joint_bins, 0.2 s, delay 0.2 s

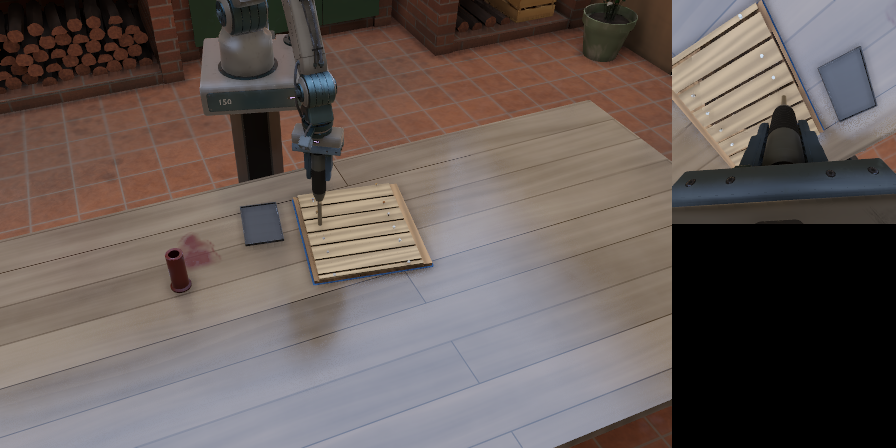R joints -21 36 -3 113 3 31 34, 502 153 178, 0 0 -100, -30 -95 0, 34. Torso joints 604. Base. Camera 1711 56 1097, -74 8 -66, 12 99 0

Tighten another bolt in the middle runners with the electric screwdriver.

127 129 128 128 128 128 128 56 128 128 128 128
